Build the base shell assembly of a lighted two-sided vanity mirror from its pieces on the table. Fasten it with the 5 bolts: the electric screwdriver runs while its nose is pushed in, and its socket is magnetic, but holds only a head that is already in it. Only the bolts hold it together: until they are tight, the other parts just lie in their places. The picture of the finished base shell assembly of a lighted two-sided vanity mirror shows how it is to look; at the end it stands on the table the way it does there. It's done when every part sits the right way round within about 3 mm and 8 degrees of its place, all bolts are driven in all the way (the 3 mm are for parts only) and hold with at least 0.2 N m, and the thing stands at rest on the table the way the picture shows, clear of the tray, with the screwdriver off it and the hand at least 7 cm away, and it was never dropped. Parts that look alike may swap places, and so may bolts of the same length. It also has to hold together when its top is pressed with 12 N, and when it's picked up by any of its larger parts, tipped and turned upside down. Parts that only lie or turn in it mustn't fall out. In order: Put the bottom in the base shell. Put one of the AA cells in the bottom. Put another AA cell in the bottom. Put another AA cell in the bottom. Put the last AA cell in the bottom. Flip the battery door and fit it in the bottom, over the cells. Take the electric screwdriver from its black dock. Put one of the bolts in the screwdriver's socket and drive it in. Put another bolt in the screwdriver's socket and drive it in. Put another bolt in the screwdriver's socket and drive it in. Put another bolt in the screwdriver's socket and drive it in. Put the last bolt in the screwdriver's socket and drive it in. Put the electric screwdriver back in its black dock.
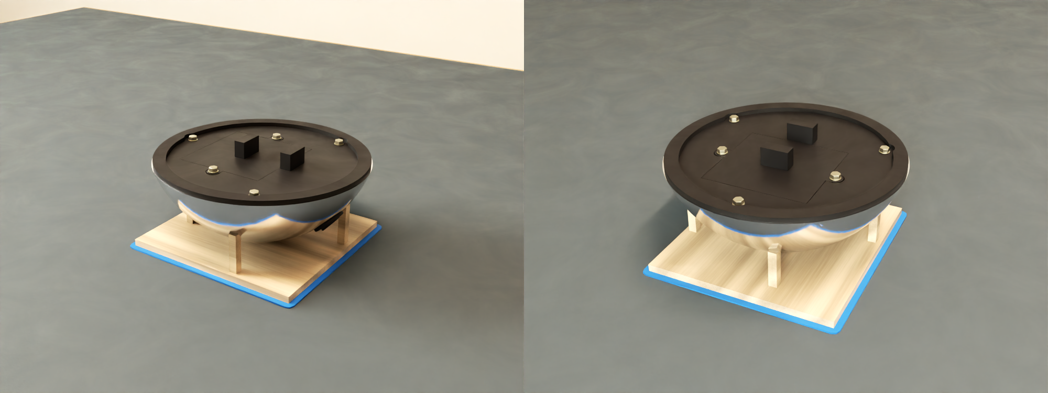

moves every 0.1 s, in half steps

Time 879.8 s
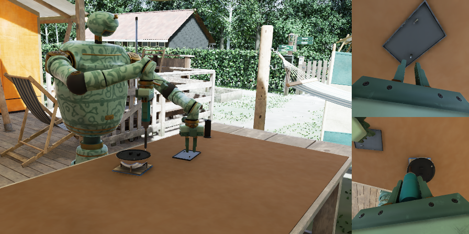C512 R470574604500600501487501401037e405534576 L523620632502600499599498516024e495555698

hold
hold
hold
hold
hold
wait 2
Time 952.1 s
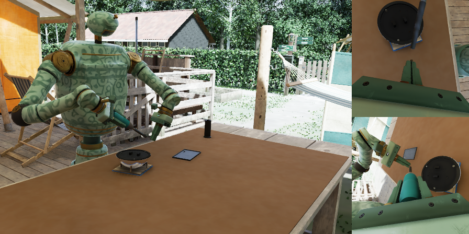C512 R447579601564558550511558419037e344570584 L475605623461588473442499581001e496564711

L490512496
hold
hold
hold
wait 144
R500498502
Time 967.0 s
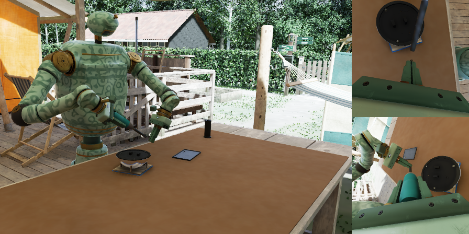C512 R447579601564558550511558419037e344570584 L474606622461588472441499580001e495565711

R501502506
R505508509
R508514513
R510516516
R510512514
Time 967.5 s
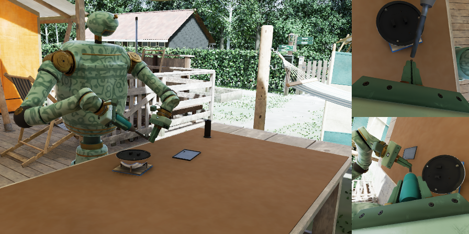C512 R449582604564558550511558419037e345572586 L474606622461588472441499580001e495565711

R508508512 L500496500
R507506509
R507506507
R505506507
R507504507
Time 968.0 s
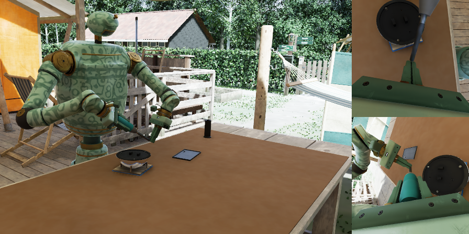C512 R451584605564558550511558419037e347574587 L475606622461588473440499580001e495565711

R505504507
R505504507
hold
hold
hold
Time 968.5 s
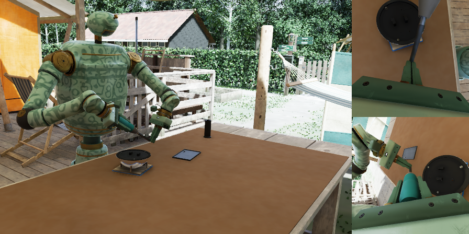C512 R452585606564558550511558419037e348575588 L475606622461588473440499580001e495565711

hold
R500498502
R496496499
hold
L496496499
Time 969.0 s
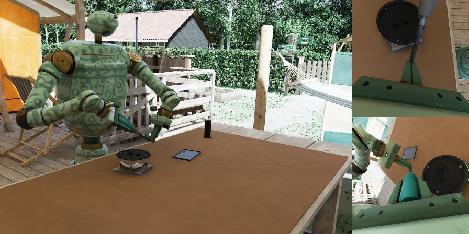C512 R451584605564558550511558419037e347574587 L474606622461588472440499580001e495565711

hold
hold
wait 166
L496498499500500500514
L496498499500500500510
R500498500
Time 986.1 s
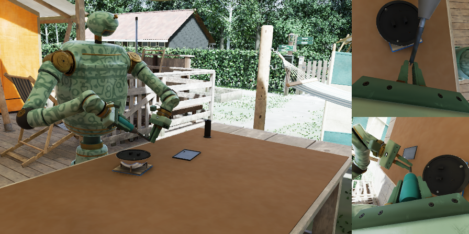C512 R451585605564558550511558419037e347574587 L474606622461588473440499580011e495565711

R496494497
R491490494
R486484489497500504500
R484474487495500507500 L500496502
R489466490487500516500e518466463 L505488505
